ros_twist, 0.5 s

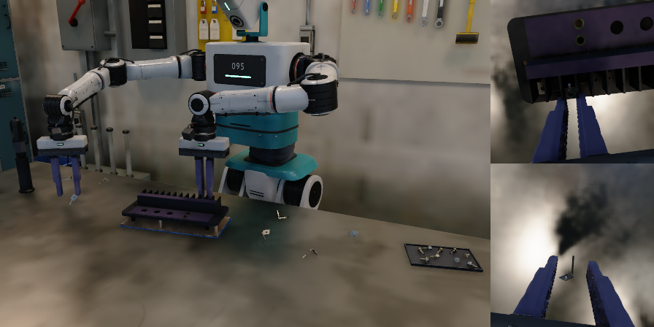R 589 -310 42, 0 0 -100, 68 -73 0, 40. L 423 85 63, 0 0 -100, 37 -93 0, 12. Base. Camera 1260 807 495, -78 -55 -29, -57 82 0

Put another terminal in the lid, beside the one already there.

right_twist: {linear: {x: 0.000, y: 0.000, z: 0.000}, angular: {x: 0.00, y: 0.00, z: 0.00}}
right_gripper: {position: 0.040}
left_twist: {linear: {x: -0.001, y: 0.001, z: -0.002}, angular: {x: 0.00, y: 0.00, z: 0.00}}
left_gripper: {position: 0.027}
cmd_vel: {linear: {x: 0.000, y: 0.000}, angular: {z: 0.000}}
